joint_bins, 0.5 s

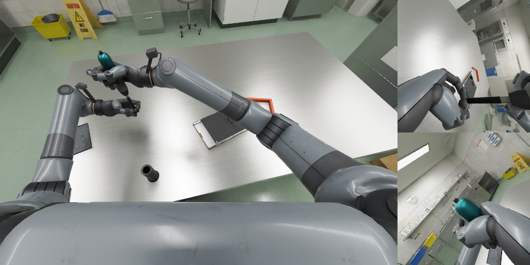R joints 52 11 -48 91 106 -32 38, 446 296 320, -67 74 1, 74 67 1, 0, tips 38 59 105, 24 37 69, 6 36 69, -12 33 63. L joints 12 35 7 81 113 -97 34, 486 246 144, -51 -85 11, -72 50 48, 0, tips 18 -40 107, 24 -52 108, 6 -44 66, -13 -42 58. Torso joints 634. Base. Head 0 60. Camera 117 0 612, 50 0 -87, 0 -100 0

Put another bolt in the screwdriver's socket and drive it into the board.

128 128 128 128 128 128 128 0 128 128 128 128 128 128 128 128 128 128 128 129 129 129 127 128 127 127 127 0 128 128 128 128 128 128 128 128 128 128 128 128 128 128 128 128 128 128
